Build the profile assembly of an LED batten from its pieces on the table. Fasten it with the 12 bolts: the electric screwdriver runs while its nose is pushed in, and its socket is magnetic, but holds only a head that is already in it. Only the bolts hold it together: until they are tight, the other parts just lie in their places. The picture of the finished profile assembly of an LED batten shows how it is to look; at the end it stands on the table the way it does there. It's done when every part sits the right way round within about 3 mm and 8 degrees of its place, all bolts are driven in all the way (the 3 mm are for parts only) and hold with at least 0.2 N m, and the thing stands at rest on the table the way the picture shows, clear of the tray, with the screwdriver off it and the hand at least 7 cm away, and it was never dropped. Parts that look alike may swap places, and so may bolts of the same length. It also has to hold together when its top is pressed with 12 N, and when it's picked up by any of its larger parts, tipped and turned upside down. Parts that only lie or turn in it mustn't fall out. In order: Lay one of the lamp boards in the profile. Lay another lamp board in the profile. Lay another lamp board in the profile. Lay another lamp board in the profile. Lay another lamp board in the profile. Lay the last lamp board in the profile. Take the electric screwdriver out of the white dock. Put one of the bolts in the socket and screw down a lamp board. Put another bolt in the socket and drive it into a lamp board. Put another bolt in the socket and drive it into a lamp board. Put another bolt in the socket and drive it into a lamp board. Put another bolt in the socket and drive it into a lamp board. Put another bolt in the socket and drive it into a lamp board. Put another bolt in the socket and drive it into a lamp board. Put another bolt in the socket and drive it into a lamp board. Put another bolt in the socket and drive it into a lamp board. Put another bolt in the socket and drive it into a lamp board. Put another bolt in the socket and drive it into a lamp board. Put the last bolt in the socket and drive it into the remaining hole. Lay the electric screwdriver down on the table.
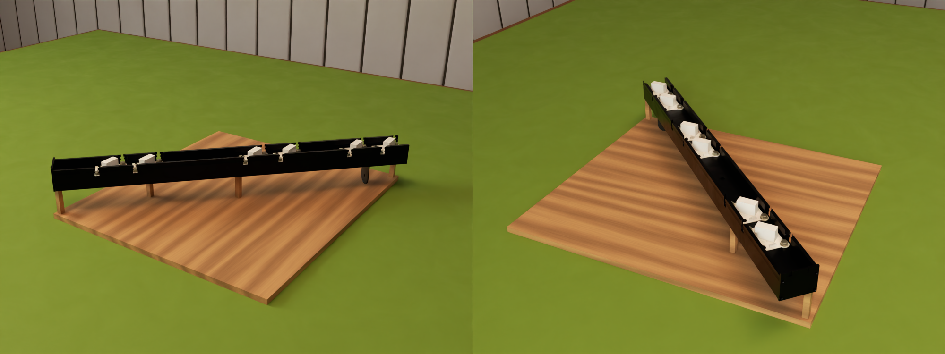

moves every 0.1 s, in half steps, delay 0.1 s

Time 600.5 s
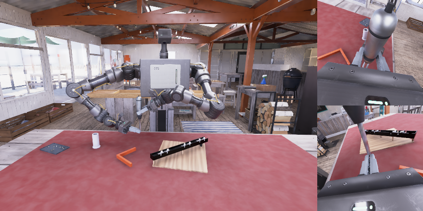C514 R468611517595524478477500403003e361546535 L465579517412548498497500600036e583569505

R500498500500500500500 L501498501
hold
hold
hold
hold
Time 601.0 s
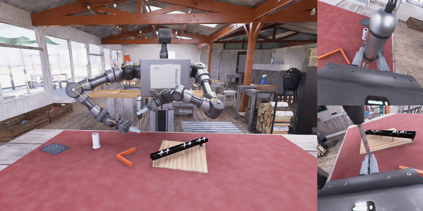C514 R468611517595524478477500403003e361546535 L465579517413548498497500600036e583569505

hold
L500498500
R503498500499500496500
R503496500497500484500
R504492499494500473500
R504490499492500467500
R506488500493500469500
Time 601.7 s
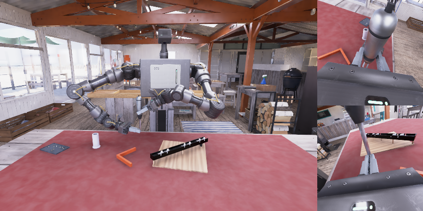C514 R469610517597512477477500403003e363551535 L465578517413548498497500600036e582568505

R504488502494500478500
R501488501
hold
R501494501
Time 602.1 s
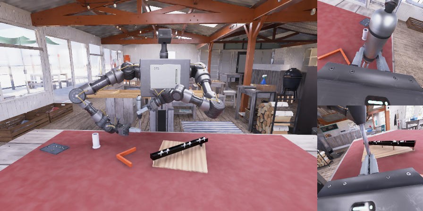C514 R469609517597500477477500403003e364554535 L465578517412548498497500600036e583568505

R503502500
R503506500
R501506501500500500500
hold
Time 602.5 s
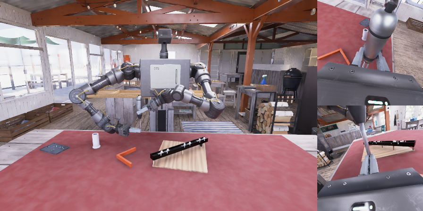C514 R469610517597500477477500403003e365555535 L465578517412548498497500600036e583569505

hold
hold
R500498500
hold
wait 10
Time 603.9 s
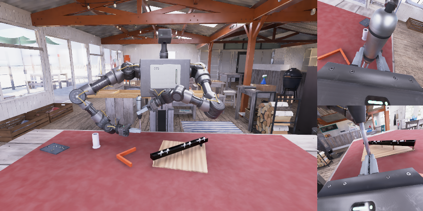C514 R469610517597500476476500403003e365555535 L465578517412548498497500600036e583569505

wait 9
R501498501500500500514
R501498501500500500508
R499498501 L500496500
R491498502 L500490500
R483500505 L501480501
R470500508 L500474503
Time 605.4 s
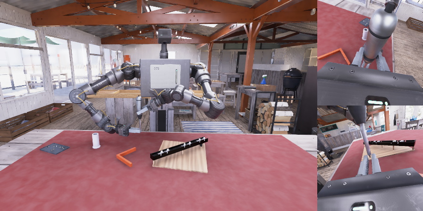C514 R468609517597500476476500403011e364554536 L465578517412548498497500600036e582567504

R458500511 L499474501
R467500508 L499482501
hold
R499500501 L501496501
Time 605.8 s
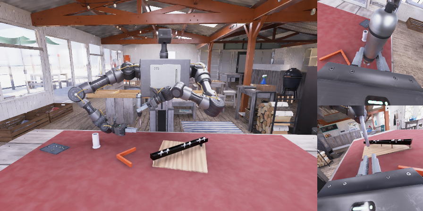C514 R462610519597500476476500403011e362552539 L465574517412548498497500600036e581564502

hold
hold
hold
hold
hold
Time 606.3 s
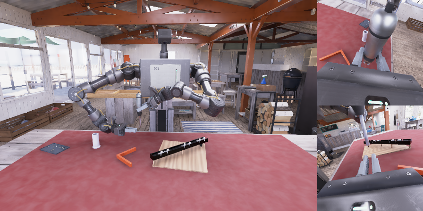C514 R462610519597500476476500403011e362552539 L465574517412548498497500600036e581564502

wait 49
R491500502 L516498497
R478500506501500501500 L536498492
R500504503502498509500 L564500485
R543510496503498516500 L586502482
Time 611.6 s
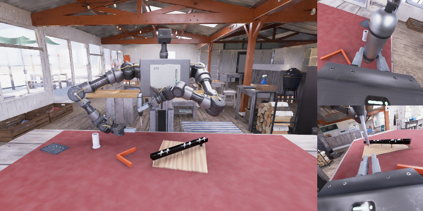C514 R459610520597501476476500403011e361550540 L469574516412548498497500600036e588564503

R581512488503496521500e522514459 L602502478
R596514486503496524500 L610502476
R598512486503496524500 L609502474
R597512488505496523500 L605502475500500503500
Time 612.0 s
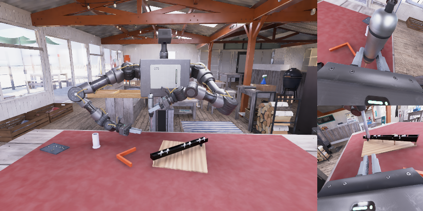C514 R475612517597515479479499402011e366554531 L489574511412548498497500600036e611562509

R597514488506496524500 L606502477
R596516486506498524500e563532432 L607502478
R594514485503498524500 L607502478
R593514486503498524500 L604502478
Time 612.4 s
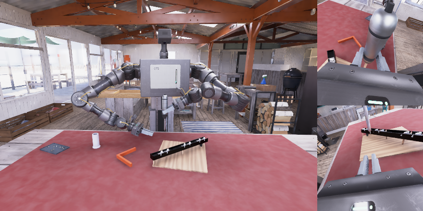C514 R494615515593531482481499402011e378561518 L510575507412547498497500600036e632559522

R593516486505496523500 L606502477
R594514488506496524500 L607502478
R594512485504496526500e609508418 L609502477
R594512485503498524500 L609502477
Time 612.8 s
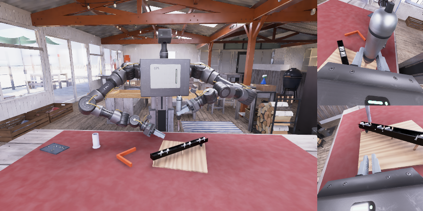C514 R513618512587546485484500401011e397565504 L532576503412547498497500600036e648552536

R588518487503498521500 L605502475
R577524490503498516500e605494446 L599504478
R559528490502498511500 L580508484
R541530492 L559512487
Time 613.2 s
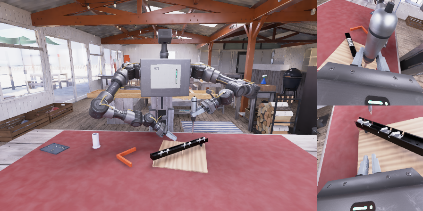C514 R530622509581557488485500401011e417565492 L552576498412547498497500600036e656545548

R526526498 L533516492
R516520499 L514518495
R507510499 L503514500
hold
